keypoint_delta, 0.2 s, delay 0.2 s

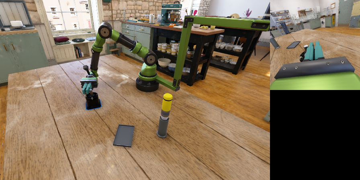R -269 400 633, 7 1 -100, -100 0 -7, 8. Camera 494, 1 52 85, 100 -1 0

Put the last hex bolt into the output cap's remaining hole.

R500503500492500499508500500
